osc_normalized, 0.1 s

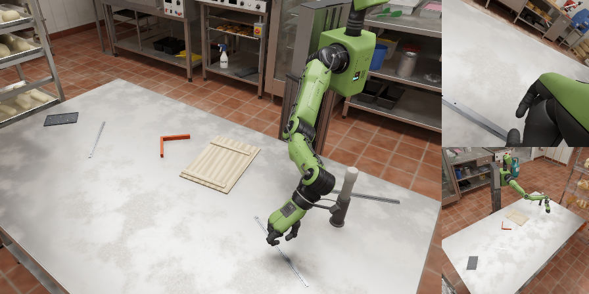R 482 -684 37, 0 -1 -100, -12 -99 1, 10, tips 18 29 106, 18 65 108, 6 43 74, -10 40 66. Base. Camera 916 -1165 845, -69 42 -59, 53 85 0

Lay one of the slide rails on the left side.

[-0.002, -0.005, -0.039, 0.000, 0.000, 0.000, 0.79, 0.000, 0.000, 0.000, 0.000, 0.000, 0.000, 0.000, 0.000, 0.000, 0.000, 0.000, 0.000, 0.000, 0.000, 0.000]
